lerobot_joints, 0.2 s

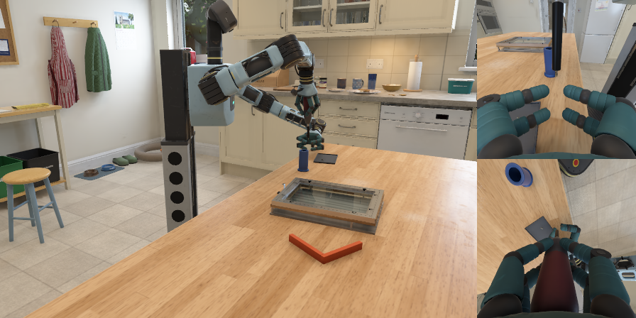R joints 117 2 -106 83 -64 68 125, 447 111 228, 10 19 -98, -66 75 8, 8, tips 19 -12 129, 19 12 129, -19 12 129, -19 -12 129. L joints 53 39 -72 55 145 -90 -22, 459 138 62, -36 -90 -24, -93 37 0, 16, tips 19 16 109, 19 -17 109, -19 -16 109, -19 16 109. Torso joints 639. Base. Camera 198 -1501 485, -4 96 -28, 100 3 -1
{"right_j1.pos": 116.9, "right_j2.pos": 1.7, "right_j3.pos": -105.9, "right_j4.pos": 82.9, "right_j5.pos": -64.1, "right_j6.pos": 67.8, "right_j7.pos": 125.0, "right_grip.pos": 7, "right_thumb_x.pos": 18.8, "right_thumb_y.pos": -11.8, "right_thumb_z.pos": 129.2, "right_index_x.pos": 18.6, "right_index_y.pos": 12.0, "right_index_z.pos": 129.2, "right_middle_x.pos": -18.6, "right_middle_y.pos": 12.0, "right_middle_z.pos": 129.0, "right_ring_x.pos": -18.6, "right_ring_y.pos": -12.2, "right_ring_z.pos": 129.1, "left_j1.pos": 52.9, "left_j2.pos": 38.6, "left_j3.pos": -72.0, "left_j4.pos": 55.1, "left_j5.pos": 144.6, "left_j6.pos": -90.5, "left_j7.pos": -22.2, "left_grip.pos": 14, "left_thumb_x.pos": 18.6, "left_thumb_y.pos": 15.8, "left_thumb_z.pos": 109.4, "left_index_x.pos": 18.6, "left_index_y.pos": -16.6, "left_index_z.pos": 109.3, "left_middle_x.pos": -18.6, "left_middle_y.pos": -16.0, "left_middle_z.pos": 109.0, "left_ring_x.pos": -18.6, "left_ring_y.pos": 15.8, "left_ring_z.pos": 109.1, "t1.pos": 639.3, "forward.pos": 0.0, "left.pos": 0.0, "turn_left.pos": 0.0}

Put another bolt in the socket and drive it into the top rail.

{"right_j1.pos": 117.2, "right_j2.pos": 1.8, "right_j3.pos": -105.7, "right_j4.pos": 83.0, "right_j5.pos": -63.9, "right_j6.pos": 68.1, "right_j7.pos": 125.0, "right_grip.pos": 0, "right_thumb_x.pos": 17.0, "right_thumb_y.pos": -1.8, "right_thumb_z.pos": 125.2, "right_index_x.pos": 20.6, "right_index_y.pos": -7.0, "right_index_z.pos": 119.2, "right_middle_x.pos": -16.6, "right_middle_y.pos": -6.8, "right_middle_z.pos": 119.0, "right_ring_x.pos": -16.6, "right_ring_y.pos": 6.8, "right_ring_z.pos": 119.1, "left_j1.pos": 52.8, "left_j2.pos": 38.6, "left_j3.pos": -72.0, "left_j4.pos": 55.2, "left_j5.pos": 144.6, "left_j6.pos": -90.4, "left_j7.pos": -22.2, "left_grip.pos": 15, "left_thumb_x.pos": 18.6, "left_thumb_y.pos": 15.8, "left_thumb_z.pos": 109.5, "left_index_x.pos": 18.6, "left_index_y.pos": -16.2, "left_index_z.pos": 109.3, "left_middle_x.pos": -18.6, "left_middle_y.pos": -15.4, "left_middle_z.pos": 109.0, "left_ring_x.pos": -18.6, "left_ring_y.pos": 15.2, "left_ring_z.pos": 109.1, "t1.pos": 639.4, "forward.pos": 0.0, "left.pos": 0.0, "turn_left.pos": 0.0}
